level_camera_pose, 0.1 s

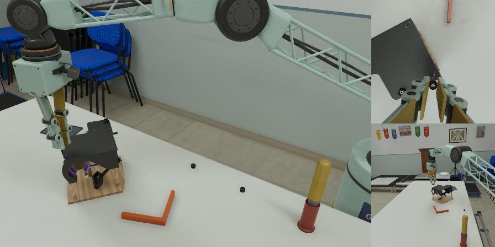R -344 477 739, 0 100 0, -26 0 -97, 15. Base. Camera 1461, 1 49 87, 100 -2 0
R414619435500600500474500403015 B500500500

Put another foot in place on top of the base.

R414620435500600500474500403009
